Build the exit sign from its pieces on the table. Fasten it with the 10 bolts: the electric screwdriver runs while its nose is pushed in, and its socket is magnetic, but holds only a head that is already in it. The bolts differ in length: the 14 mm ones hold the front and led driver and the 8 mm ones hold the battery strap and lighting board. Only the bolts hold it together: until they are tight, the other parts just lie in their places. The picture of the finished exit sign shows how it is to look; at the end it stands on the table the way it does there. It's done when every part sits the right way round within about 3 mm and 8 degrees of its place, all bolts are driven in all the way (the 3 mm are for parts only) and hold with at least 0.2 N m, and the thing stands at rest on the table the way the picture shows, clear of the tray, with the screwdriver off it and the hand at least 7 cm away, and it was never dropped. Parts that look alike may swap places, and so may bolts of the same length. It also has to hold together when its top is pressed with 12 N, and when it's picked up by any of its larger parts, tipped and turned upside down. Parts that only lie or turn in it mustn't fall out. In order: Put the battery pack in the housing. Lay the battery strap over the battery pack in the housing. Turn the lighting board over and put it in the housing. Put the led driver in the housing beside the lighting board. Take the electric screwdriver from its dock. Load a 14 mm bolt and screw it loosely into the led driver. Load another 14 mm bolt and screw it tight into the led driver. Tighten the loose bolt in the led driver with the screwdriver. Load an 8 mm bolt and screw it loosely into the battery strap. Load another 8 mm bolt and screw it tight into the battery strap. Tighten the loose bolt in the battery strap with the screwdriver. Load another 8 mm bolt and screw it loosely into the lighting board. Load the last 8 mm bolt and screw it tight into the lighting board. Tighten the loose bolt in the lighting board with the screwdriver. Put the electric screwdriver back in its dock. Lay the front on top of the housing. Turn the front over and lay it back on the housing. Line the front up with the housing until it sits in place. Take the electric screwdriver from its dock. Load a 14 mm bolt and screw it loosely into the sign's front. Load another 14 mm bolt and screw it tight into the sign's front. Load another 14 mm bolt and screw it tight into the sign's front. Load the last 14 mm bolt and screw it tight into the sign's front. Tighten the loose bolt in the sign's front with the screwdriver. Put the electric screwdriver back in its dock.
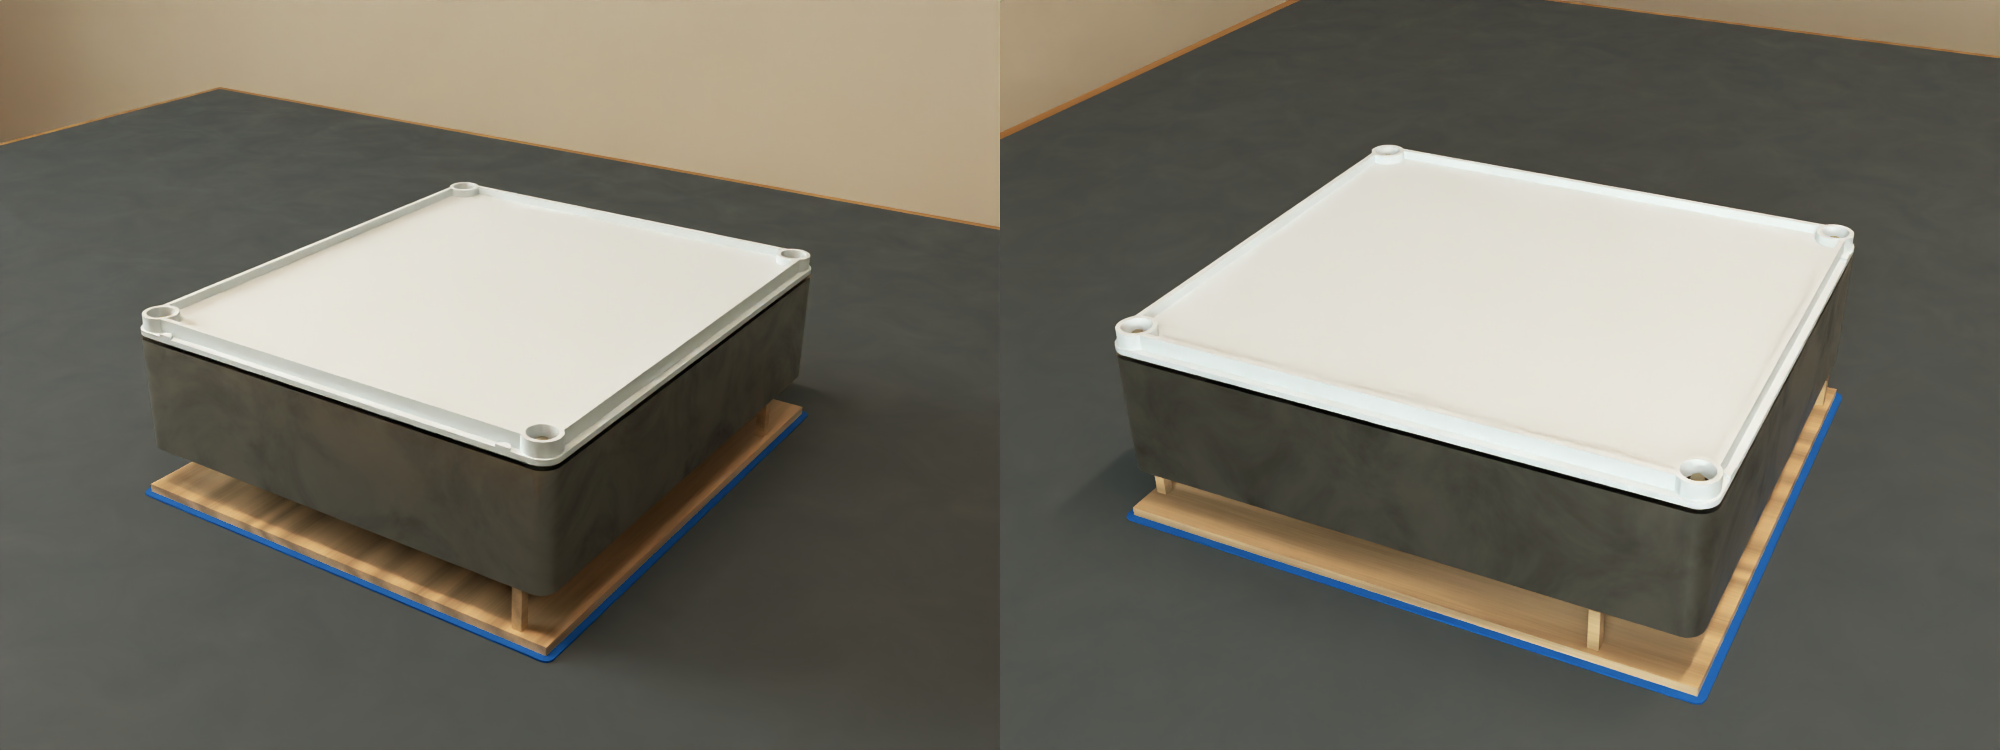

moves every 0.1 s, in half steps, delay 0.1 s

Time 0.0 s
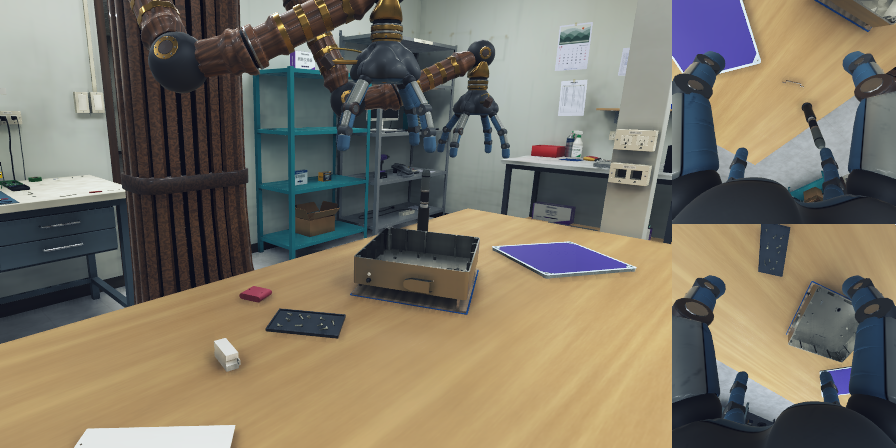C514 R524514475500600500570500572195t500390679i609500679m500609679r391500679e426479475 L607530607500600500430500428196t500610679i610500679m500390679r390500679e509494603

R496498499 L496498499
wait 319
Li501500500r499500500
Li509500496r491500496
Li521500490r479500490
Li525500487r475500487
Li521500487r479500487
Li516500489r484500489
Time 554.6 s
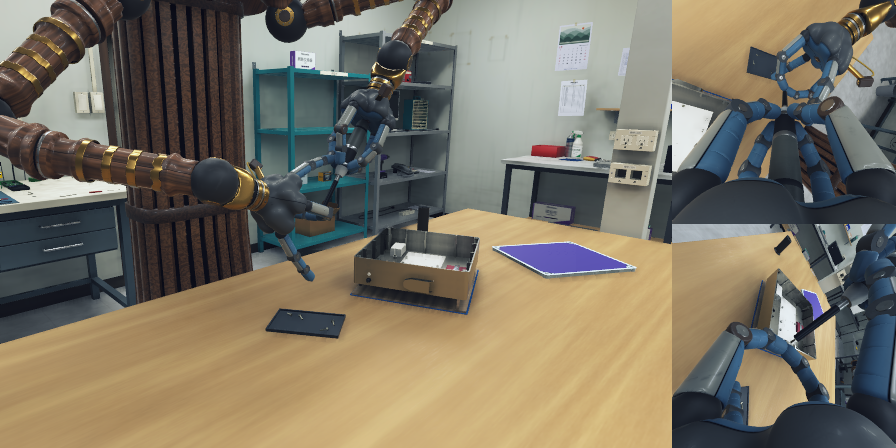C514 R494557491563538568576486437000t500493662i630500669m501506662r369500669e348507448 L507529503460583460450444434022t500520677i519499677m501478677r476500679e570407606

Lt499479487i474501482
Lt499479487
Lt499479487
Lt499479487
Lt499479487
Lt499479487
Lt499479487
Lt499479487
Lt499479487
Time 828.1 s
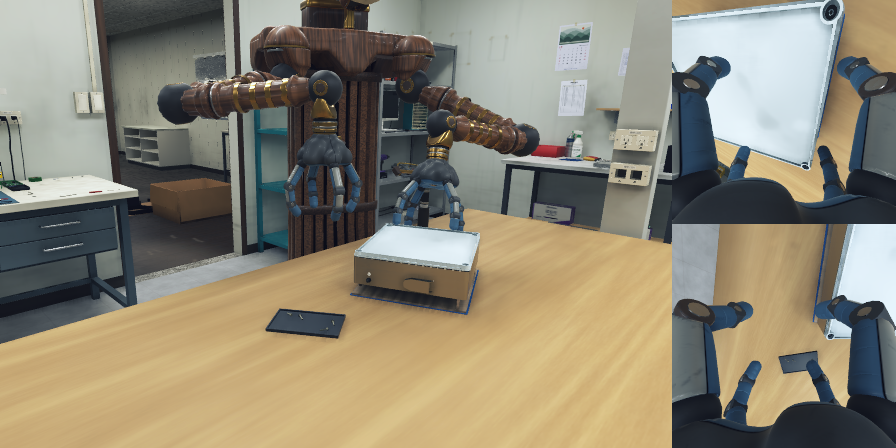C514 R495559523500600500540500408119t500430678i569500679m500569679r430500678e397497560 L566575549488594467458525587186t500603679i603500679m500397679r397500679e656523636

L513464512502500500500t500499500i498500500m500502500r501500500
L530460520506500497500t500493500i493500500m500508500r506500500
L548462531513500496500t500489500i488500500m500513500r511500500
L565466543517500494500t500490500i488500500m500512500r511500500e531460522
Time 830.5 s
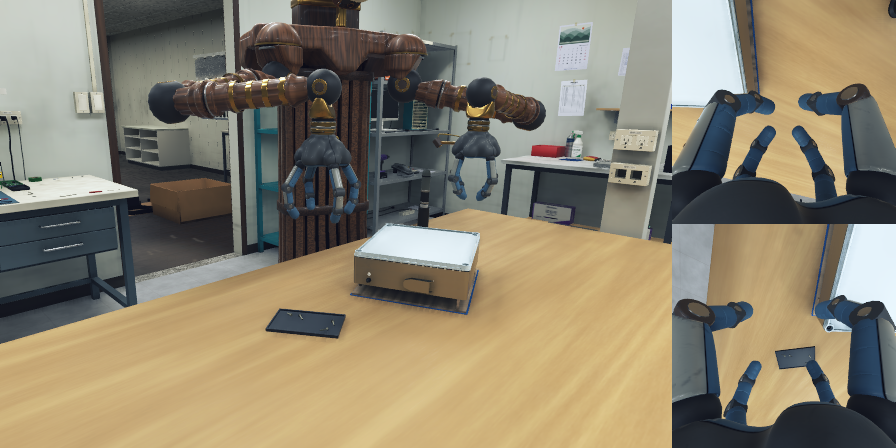C514 R493559515500600500545500411119t500430678i569500679m500569679r430500678e394497547 L599558571499600499456500590045t500537674i526500672m500473672r473500672e664502652

B514445532
B516442535
Li508500502 B517439536
Lt500501500 B517436537
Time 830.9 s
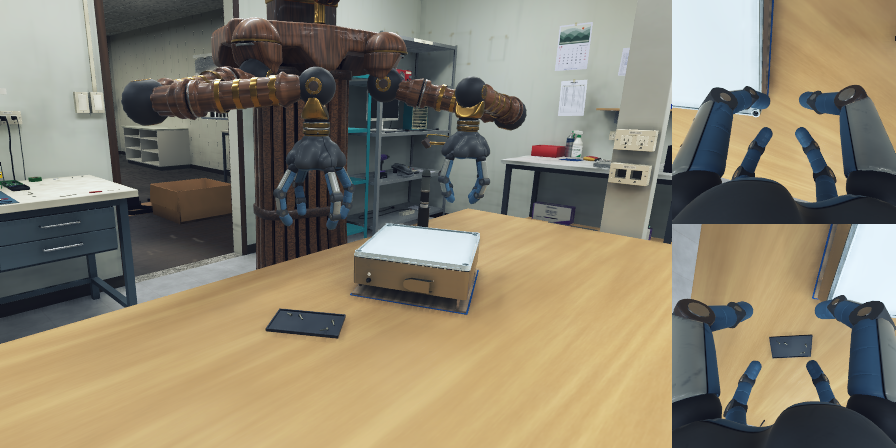C514 R490559500500600500553500415119t500430678i569500679m500569679r430500678e389497522 L590558566500600499447500585066t500544679i542500679m500458678r458500678e647502652

B518435538
B518435538
B517436537
L500500502 B517438536
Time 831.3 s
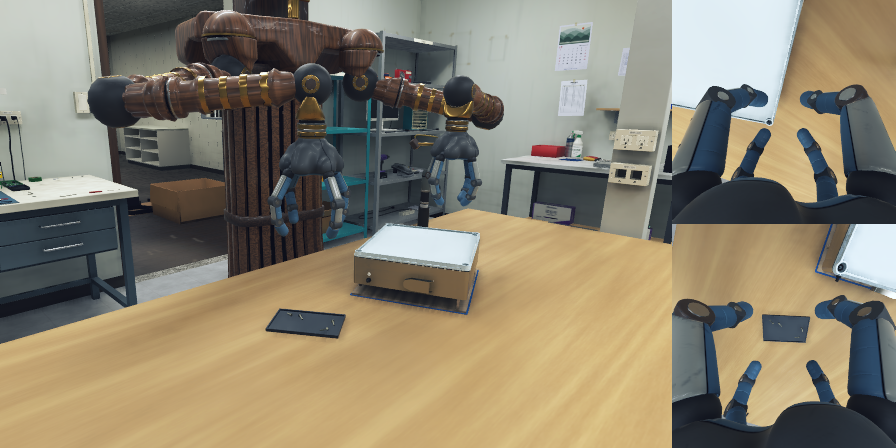C514 R489559481500600500563500422119t500430678i569500679m500569679r430500678e386497491 L581558558500600499438500578069t500545679i544500679m500456679r456500679e627502651

B516442534
B514447531
B512452527
L501498506500500500500 B511458524
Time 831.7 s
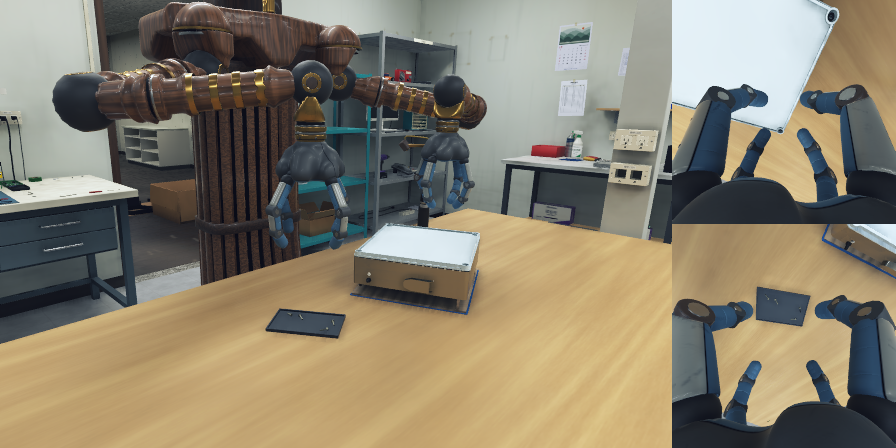C514 R490559464500600500571500429119t500430678i569500679m500569679r430500678e386497464 L573558550500600500430500571070t500545679i544500679m500456679r456500679e610502647

B509465521
B507473516
B504481511
B502490506
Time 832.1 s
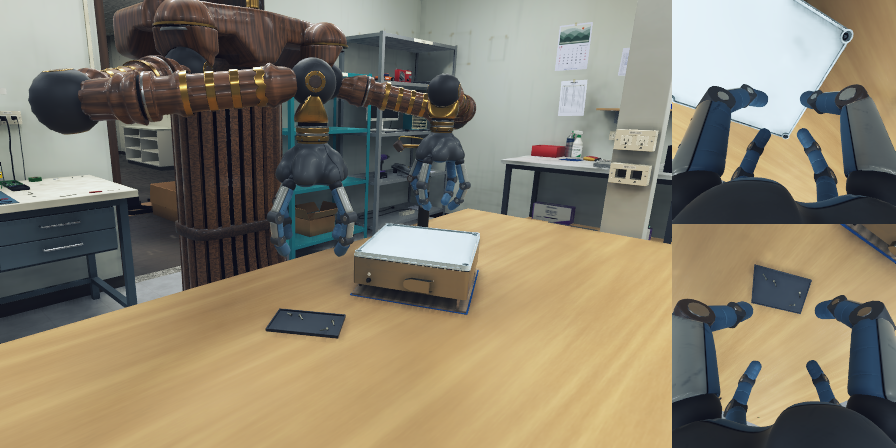C514 R491559453500600500575500434119t500430678i569500679m500569679r430500678e388497446 L568558545500600500425500567070t500545679i544500679m500456679r456500679e599502644

hold
hold
hold
hold
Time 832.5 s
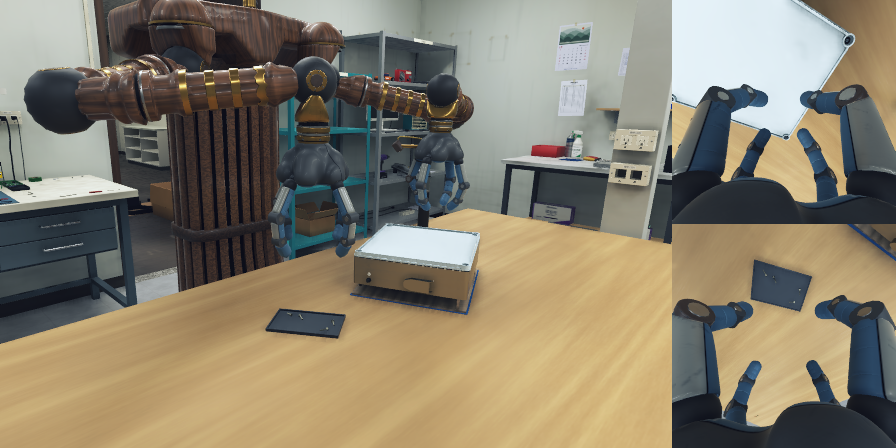C514 R492559452500600500576500435119t500430678i569500679m500569679r430500678e388497444 L568558544500600500425500566070t500545679i544500679m500456679r456500679e597502644

hold
hold
hold
hold
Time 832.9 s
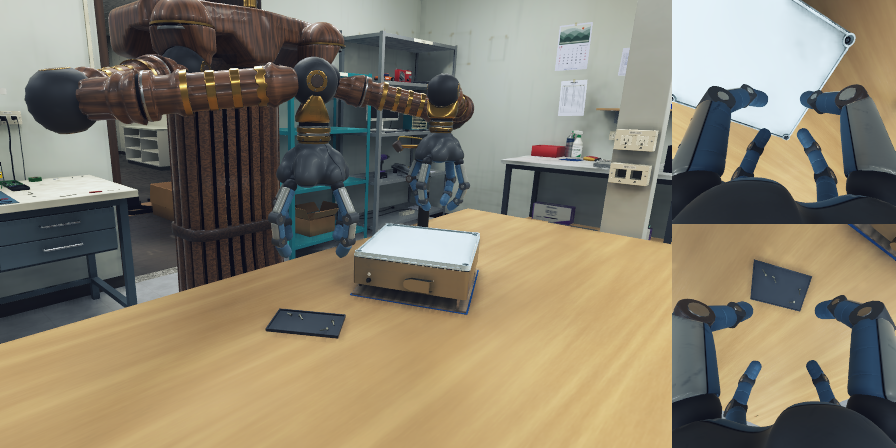C514 R492559452500600500576500435119t500430678i569500679m500569679r430500678e388497444 L568558544500600500425500566070t500545679i544500679m500456679r456500679e597502644

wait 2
Ri501500500m500501500
Rt500495502i510500501m500506501r491500502
Rt500487503i528500500m500518502r470500501
Rt500472503i552500493m500529502r442500490
Rt500468499i561500481m500530499r447500487
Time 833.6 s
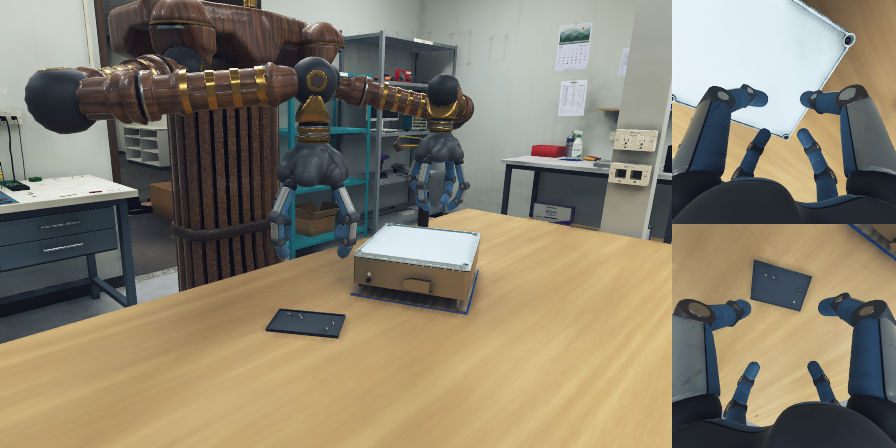C514 R492559452500600500576500435132t500424680i580500680m500576680r419500681e388497444 L568558544500600500425500566070t500545679i544500679m500456679r456500679e597502644

Rt500476497i542500483m500524497r460500482
Rt500489498i522500487r481500488
Rt500495499i509500493r486500489
Ri507500494
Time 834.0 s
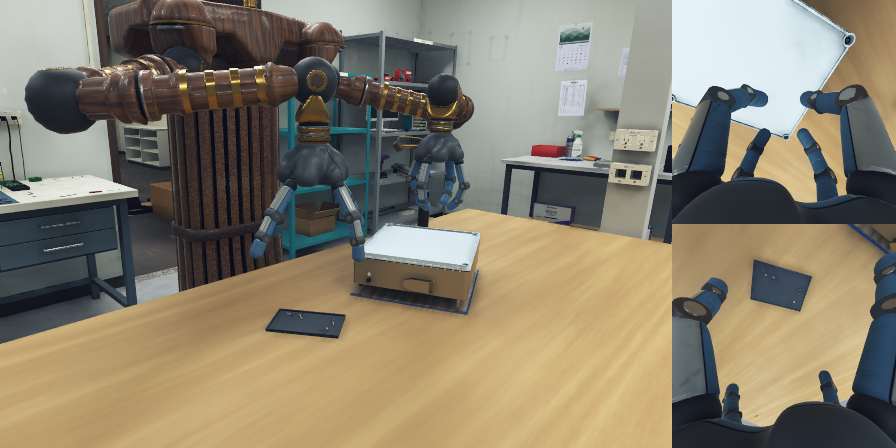C514 R492559452500600500576500435195t500392679i639500663m500608679r363500664e388497444 L568558544500600500425500566070t500545679i544500679m500456679r456500679e597502644

Ri505500496
hold
hold
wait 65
R500494502 L500494502
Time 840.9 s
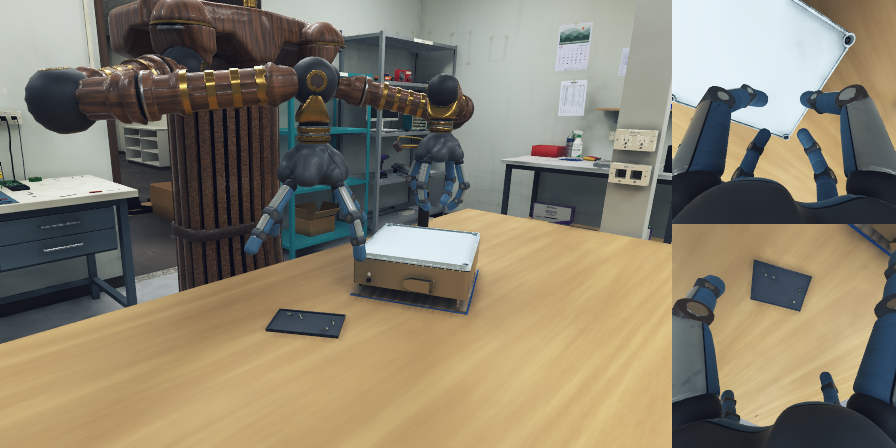C514 R492559452500600500576500435195t500390679i646500657m500610679r355500658e388497444 L568558544500600500425500566070t500545679i544500679m500456679r456500679e597502644

R500486502 L500486502
R498474502e504476501 L498476502e501476496
R498464502e504462501 L498466502e498462498
R498458502e506456501 L498456502e498456498
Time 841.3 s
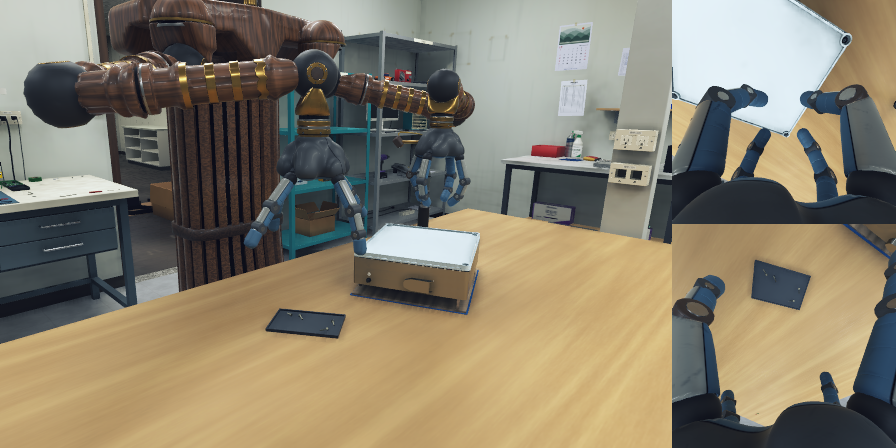C514 R492555452500600500576500435195t500390679i646500658m500610679r355500658e388495444 L568554544500600500425500566070t500545679i544500679m500456679r456500679e597499644

R499454504e506454501 L497452504e498454498
R500444502e506446501 L500444502e498446498
R500436502e506440501 L500438502e499440496
R500432502e506436503 L500432502e497434496
